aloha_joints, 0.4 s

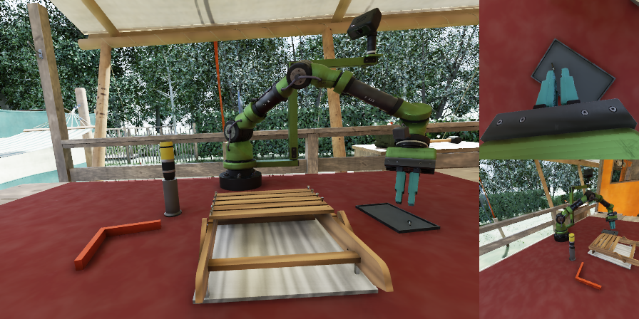R joints -47 54 23 71 -75 86 -83, 352 399 51, 38 -30 -87, -62 -78 0, 12. Camera 864 39 243, -99 -4 -16, -4 100 -5
[-0.819, 0.942, 0.399, 1.236, -1.305, 1.501, -1.442, 0.13]

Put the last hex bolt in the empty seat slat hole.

[-0.843, 0.922, 0.394, 1.308, -1.368, 1.406, -1.474, 0.13]
